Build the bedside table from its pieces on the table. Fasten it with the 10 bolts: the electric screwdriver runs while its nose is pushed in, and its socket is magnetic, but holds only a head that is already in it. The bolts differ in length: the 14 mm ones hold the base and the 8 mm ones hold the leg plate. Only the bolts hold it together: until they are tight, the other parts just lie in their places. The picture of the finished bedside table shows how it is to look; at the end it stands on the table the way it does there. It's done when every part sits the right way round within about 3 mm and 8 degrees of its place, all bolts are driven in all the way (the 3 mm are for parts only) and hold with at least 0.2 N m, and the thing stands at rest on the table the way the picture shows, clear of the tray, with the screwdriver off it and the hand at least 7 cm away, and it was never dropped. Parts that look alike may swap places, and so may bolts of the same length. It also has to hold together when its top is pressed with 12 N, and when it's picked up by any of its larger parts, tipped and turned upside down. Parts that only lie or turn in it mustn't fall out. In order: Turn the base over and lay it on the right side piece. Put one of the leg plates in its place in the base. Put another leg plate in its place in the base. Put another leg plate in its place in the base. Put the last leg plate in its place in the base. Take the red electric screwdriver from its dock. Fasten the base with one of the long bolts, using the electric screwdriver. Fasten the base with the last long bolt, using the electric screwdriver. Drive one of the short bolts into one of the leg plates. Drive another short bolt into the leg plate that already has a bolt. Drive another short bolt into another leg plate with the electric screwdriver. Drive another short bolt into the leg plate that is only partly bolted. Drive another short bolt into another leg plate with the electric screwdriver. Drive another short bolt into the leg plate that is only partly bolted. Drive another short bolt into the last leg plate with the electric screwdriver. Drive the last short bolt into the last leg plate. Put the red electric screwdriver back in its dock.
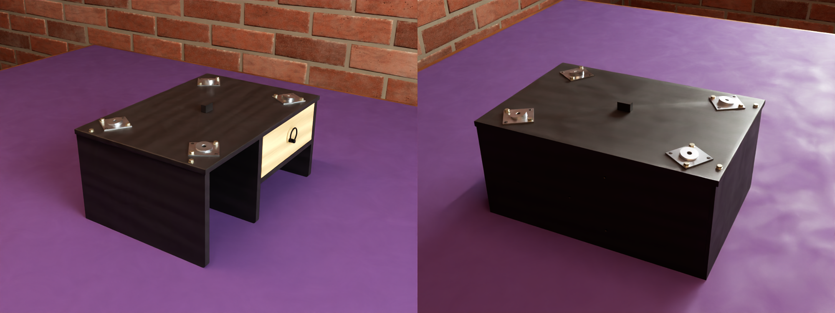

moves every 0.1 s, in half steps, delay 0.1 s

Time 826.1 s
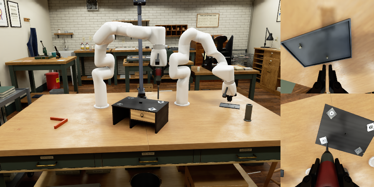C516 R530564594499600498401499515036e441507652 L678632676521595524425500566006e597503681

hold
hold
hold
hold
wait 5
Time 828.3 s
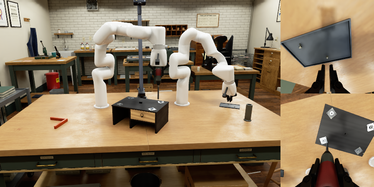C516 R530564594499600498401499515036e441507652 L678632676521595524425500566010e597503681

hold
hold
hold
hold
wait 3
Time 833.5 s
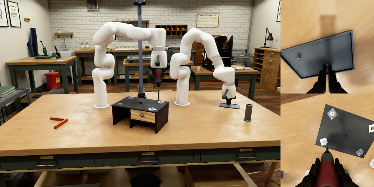C516 R530567593499600498401500514036e441508652 L676638674513598515424500565005e601504674

R502498498
R502500502
hold
hold
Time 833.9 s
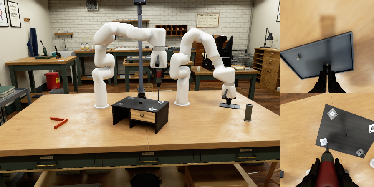C516 R530567592499600499401500515036e441508651 L676638673513598515424500565002e601504674

hold
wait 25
L498502498
L498500498
L498498500500500500514
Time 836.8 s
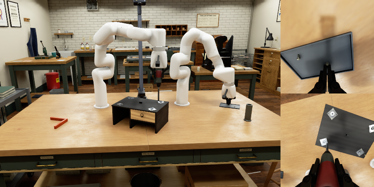C516 R530567593499600498401499515036e441508651 L676638673513598515424500565002e601504674

L500498502500500500504
L502498500
hold
hold
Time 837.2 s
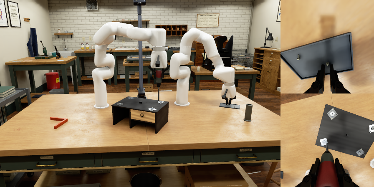C516 R530567593499600498401499515036e441508651 L676638673513598515424500565009e601504675

hold
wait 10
L500500500500500500503
L500500500500500500503
L500500500500500500497
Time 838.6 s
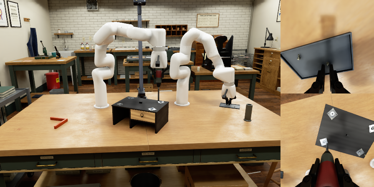C516 R530567593499600498401499515036e441508651 L676638673513598515424500565013e601504675

hold
hold
hold
hold
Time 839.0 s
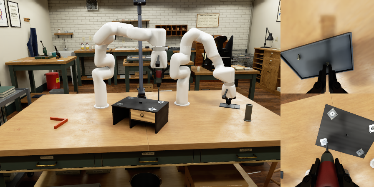C516 R530567593499600498401499515036e441508651 L676638673513598515424500565006e601504675

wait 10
L500502498
L498504498
L498504498
hold
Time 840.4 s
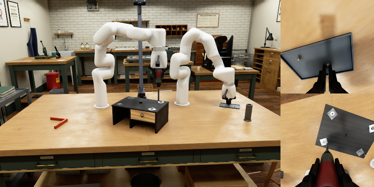C516 R530567593499600498401499515036e441508651 L676638673513598515424500565006e601504675

L496504498
hold
L496504496500500502495
hold
L496498496
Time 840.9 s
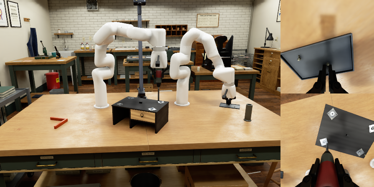C516 R530567593499600498401499515036e441508651 L676638673513598515424500565006e601504674

L496498498
L500504500
hold
hold
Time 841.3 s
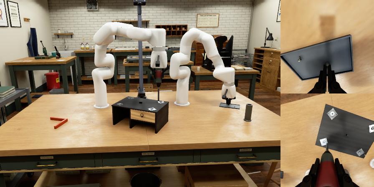C516 R530567593499600498401499515036e441508651 L675638672512598515424500565002e601504674

hold
hold
hold
hold
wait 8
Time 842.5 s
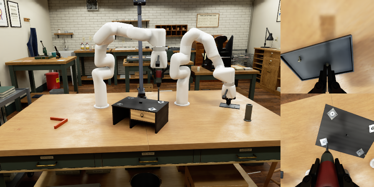C516 R530567593499600498401499515036e441508651 L675638672512598515424500565002e601504674

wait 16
R500500500
R500504500
R500510500
R500514500
R500516500
hold
